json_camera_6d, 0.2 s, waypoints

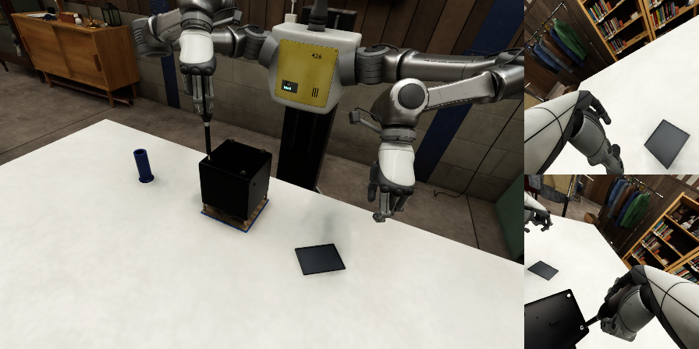R -126 -156 595, -7 78 62, 7 62 -78, 27, tips 15 27 134, 26 70 135, 7 70 135, -12 47 60. L 243 75 579, -7 78 62, 10 -61 78, 24, tips 15 -22 122, 17 -79 123, 7 -47 80, -11 -43 71. Base. Camera 599, 7 -78 -62
{"right": {"position": [-0.126, -0.156, 0.595], "rotation": [0.995, 0.013, 0.104, 0.073, 0.624, -0.778], "gripper": 0.027, "thumb": [0.015, 0.027, 0.134], "index": [0.026, 0.070, 0.135], "middle": [0.007, 0.070, 0.135], "ring": [-0.012, 0.047, 0.060]}, "left": {"position": [0.243, 0.075, 0.579], "rotation": [-0.993, -0.116, 0.031, 0.096, -0.613, 0.784], "gripper": 0.024, "thumb": [0.015, -0.022, 0.122], "index": [0.017, -0.079, 0.123], "middle": [0.007, -0.047, 0.080], "ring": [-0.011, -0.043, 0.071]}, "base": [0.000, 0.000, 0.000]}

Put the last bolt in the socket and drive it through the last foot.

{"right": {"position": [-0.127, -0.157, 0.597], "rotation": [0.994, 0.013, 0.105, 0.074, 0.625, -0.778], "gripper": 0.012, "thumb": [0.015, 0.057, 0.124], "index": [0.023, 0.056, 0.131], "middle": [0.006, 0.056, 0.130], "ring": [-0.012, 0.047, 0.060]}, "left": {"position": [0.243, 0.075, 0.580], "rotation": [-0.993, -0.116, 0.031, 0.096, -0.613, 0.785], "gripper": 0.024, "thumb": [0.015, -0.022, 0.122], "index": [0.017, -0.079, 0.123], "middle": [0.007, -0.048, 0.080], "ring": [-0.011, -0.044, 0.071]}, "base": [0.000, 0.000, 0.000]}
